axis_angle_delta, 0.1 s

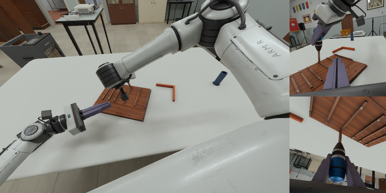R 588 -73 156, 76 -25 -60, 21 97 -14, 37. L 458 51 105, 26 -96 -13, -96 -26 0, 2. Base. Head -20 50. Camera 142 -26 492, 60 -22 -77, -34 -94 0

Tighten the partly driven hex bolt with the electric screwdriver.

right position: -0.1 0.0 1.0; rotation: -0.40 -0.91 0.07 1.5; gripper: 2.7
left position: 0.0 0.0 0.0; gripper: 0.0
base: 0.0 0.0 0.0
